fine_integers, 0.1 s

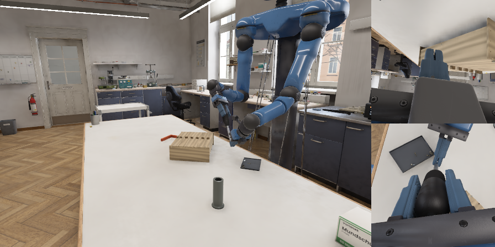R 448 -72 258, 22 66 -72, 95 1 30, 37. L 500 21 115, -26 -67 -70, 91 -41 6, 1. Base. Camera 1428 722 501, -63 -74 -23, -76 65 -2
44802,-7213,25782,-17639,-19957,-9940,3675,49965,2097,11496,21471,13455,-8558,101,0,0,0

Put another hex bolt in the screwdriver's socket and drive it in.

44737,-7191,25874,-17617,-19948,-9946,2791,49953,2103,11516,21468,13453,-8533,900,-3,-3,0
